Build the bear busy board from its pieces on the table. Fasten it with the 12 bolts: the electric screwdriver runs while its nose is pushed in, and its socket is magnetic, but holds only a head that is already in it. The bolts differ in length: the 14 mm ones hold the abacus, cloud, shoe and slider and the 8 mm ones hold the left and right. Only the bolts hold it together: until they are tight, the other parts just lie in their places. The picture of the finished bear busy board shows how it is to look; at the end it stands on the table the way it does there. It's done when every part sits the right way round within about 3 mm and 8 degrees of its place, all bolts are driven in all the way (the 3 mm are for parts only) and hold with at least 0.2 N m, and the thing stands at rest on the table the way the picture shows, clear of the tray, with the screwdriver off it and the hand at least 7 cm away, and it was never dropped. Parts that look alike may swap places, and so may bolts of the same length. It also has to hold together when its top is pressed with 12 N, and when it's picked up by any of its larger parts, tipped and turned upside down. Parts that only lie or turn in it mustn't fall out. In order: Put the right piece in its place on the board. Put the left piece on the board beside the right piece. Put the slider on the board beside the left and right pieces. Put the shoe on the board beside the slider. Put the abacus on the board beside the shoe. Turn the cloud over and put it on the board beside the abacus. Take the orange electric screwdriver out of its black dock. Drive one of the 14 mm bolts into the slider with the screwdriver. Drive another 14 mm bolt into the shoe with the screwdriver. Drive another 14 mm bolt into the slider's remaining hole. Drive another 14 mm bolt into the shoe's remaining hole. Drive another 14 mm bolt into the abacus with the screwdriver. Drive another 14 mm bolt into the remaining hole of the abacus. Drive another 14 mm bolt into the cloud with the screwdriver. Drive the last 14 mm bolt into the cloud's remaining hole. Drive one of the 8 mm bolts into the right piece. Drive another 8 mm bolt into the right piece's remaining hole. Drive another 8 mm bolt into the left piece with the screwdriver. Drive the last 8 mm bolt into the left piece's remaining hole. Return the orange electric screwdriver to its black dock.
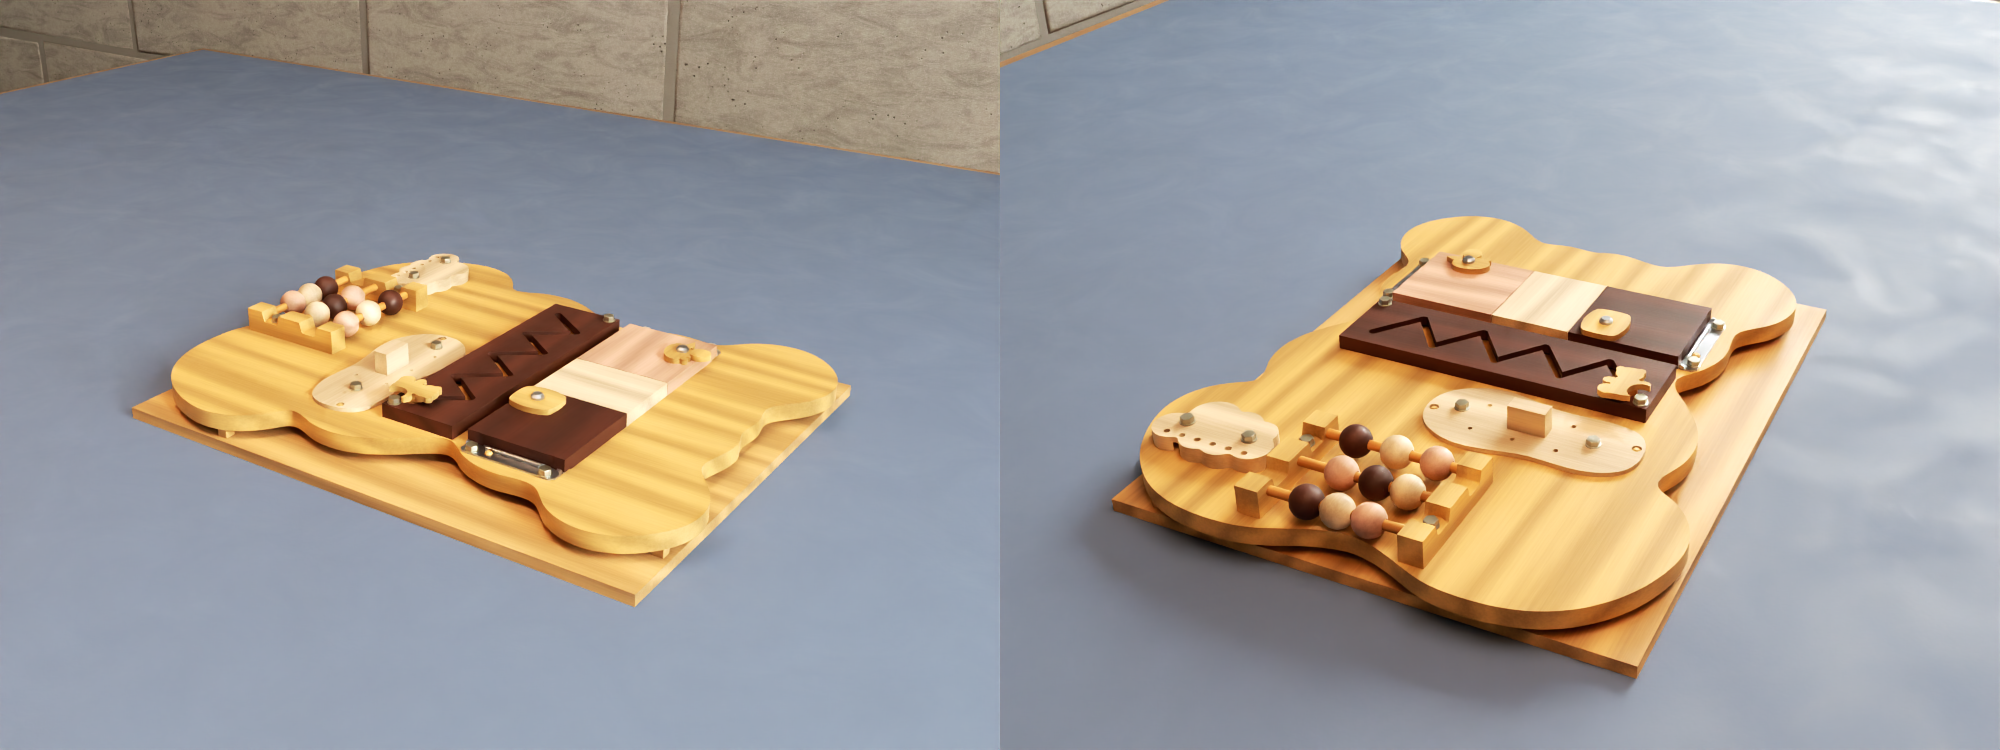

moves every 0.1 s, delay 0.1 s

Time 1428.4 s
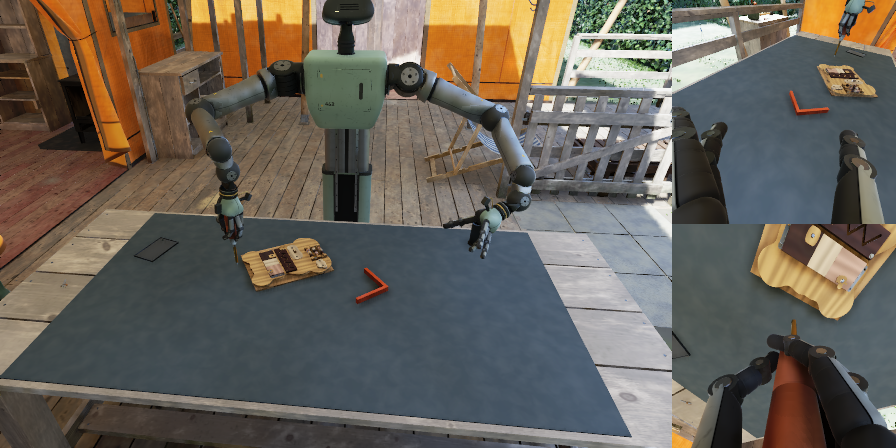C531 R410697567490599498582507443025t500488642i523491643m500531648r477498645e381607626 L599692550414542471468499595126t500576645i523398630m500426647r477398629e646620639

R547500493e524486466 L457511503500505499500
R547500492499501501500e527483465 L453511504500505499500
R540502492e529485469 L452511504500505500500
R533505493e528487474 L452511502499505500500
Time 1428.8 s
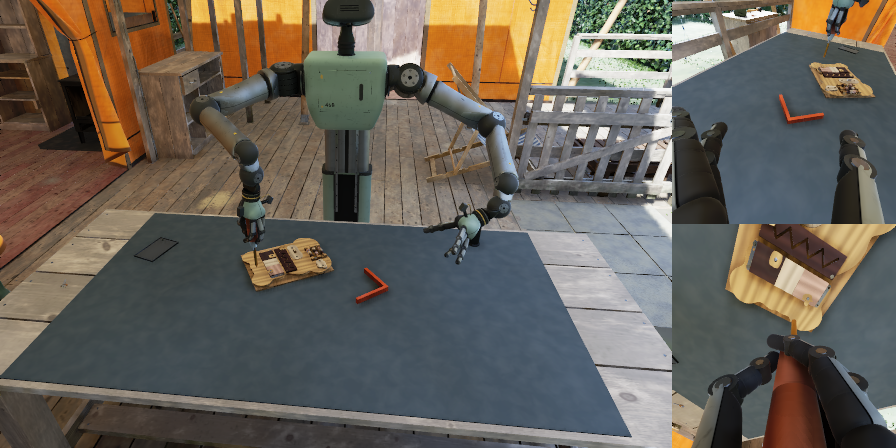C531 R430698563488599497581508442025t500488642i523491643m500531648r477498645e392601612 L579697551412542478475499597126t500576645i523398630m500426647r477398629e642626636

R522508496e522492481 L453512502499505499500
R513508498 L453513505500505499500
R506505499e509500493 L454511505500505500500
R502504501 L455511505500505500500
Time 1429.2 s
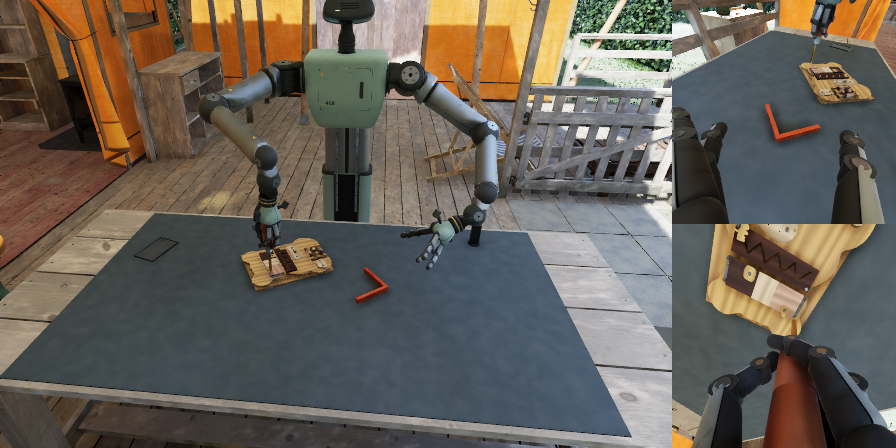C531 R439702560488599498581508441025t500488642i523491643m500531648r477498645e399599606 L559703552411543485483500599126t500576645i523398630m500426647r477398629e634633630

L454511503500505500500
R500499501 L452512502500505500500
L451513503500505499500
L451513504500505499500
